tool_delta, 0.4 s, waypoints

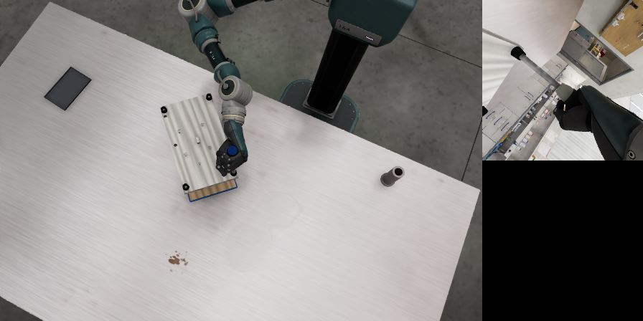R -62 1009 290, -67 9 -74, 74 15 -65, 0, tips 35 65 102, 20 39 66, 5 37 66, -9 33 62, -22 33 57. Base. Camera 1310, 1 95 31, 100 -1 0

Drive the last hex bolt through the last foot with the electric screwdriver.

R502500499500501500500t500501499i500506492m500509495r498509494l500506492 B500500500
